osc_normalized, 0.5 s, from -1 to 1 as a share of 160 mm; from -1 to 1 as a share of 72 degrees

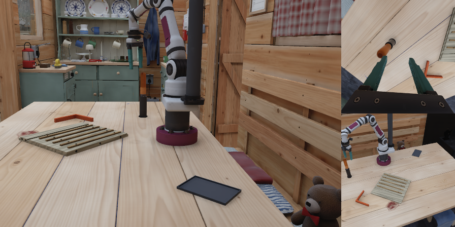R 160 -376 1032, -5 -4 -100, 72 69 -6, 56. Camera 188 1221 1149, -13 -97 -22, -99 12 2

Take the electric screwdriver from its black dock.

[-0.203, -0.241, 0.020, 0.033, -0.036, 0.051, -0.40]
